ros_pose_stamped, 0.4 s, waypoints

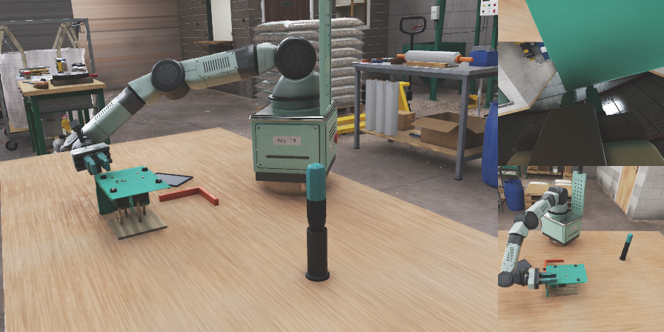R 430 357 151, -74 67 -6, -67 -73 8, 22. Camera -294 1335 479, 30 -91 -29, -95 -30 -5
pose: {position: {x: 0.4299, y: 0.3565, z: 0.1509}, orientation: {x: -0.667, y: 0.289, z: 0.650, w: 0.222}}
gripper: {position: 0.0217}

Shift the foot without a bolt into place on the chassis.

pose: {position: {x: 0.4260, y: 0.3906, z: 0.2222}, orientation: {x: -0.820, y: 0.254, z: 0.480, w: 0.180}}
gripper: {position: 0.0247}
